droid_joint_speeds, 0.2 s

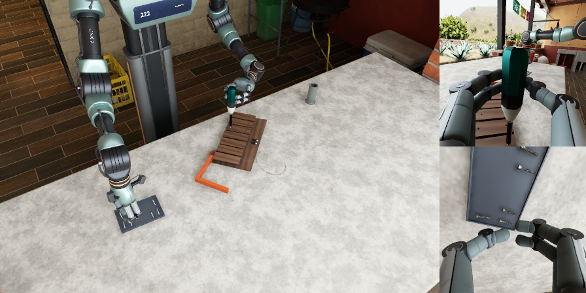R joints 30 17 58 10 -82 -24, 584 -413 50, 11 -10 -99, 96 27 8, 6, tips 0 -12 129, 12 11 130, -12 11 131. L joints -24 18 97 122 -61 -22, 382 132 171, 49 -87 6, -87 -49 1, 27, tips 0 23 145, 12 -20 146, -12 -21 146. Torso joints 781. Base. Camera 1252 -496 964, -59 39 -70, 55 84 0

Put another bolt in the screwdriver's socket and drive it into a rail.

[0.00, 0.00, 0.00, 0.00, 0.00, 0.00, 0.95, 0.000, 0.000, 0.000, 0.000, 0.000, 0.000, 0.000, 0.000, 0.000, 0.01, 0.00, -0.03, 0.01, -0.01, -0.02, 0.90, 0.000, 0.000, 0.000, 0.000, 0.000, 0.000, 0.000, 0.000, 0.000, 0.000, 0.000, 0.000, 0.00]
